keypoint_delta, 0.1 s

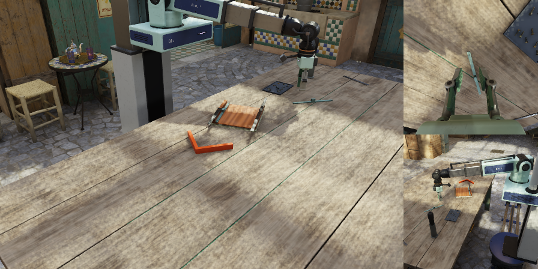R 428 526 1345, 0 100 0, 4 0 100, 36. Base. Camera 610, 0 50 87, 100 0 0

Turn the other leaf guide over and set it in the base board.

R510499503489500502511500498
